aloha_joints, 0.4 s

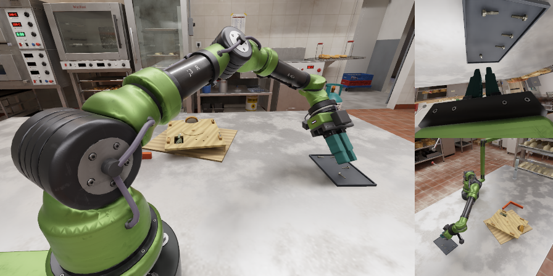R joints 33 70 -40 52 -34 97 81, 234 -483 56, -68 -20 -71, 29 -96 0, 13. Camera -174 -122 314, 90 -2 -43, -3 -100 -1
[0.570, 1.224, -0.700, 0.906, -0.591, 1.686, 1.412, 0.14]

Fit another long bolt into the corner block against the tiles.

[0.578, 1.266, -0.689, 0.895, -0.571, 1.662, 1.450, 0.14]
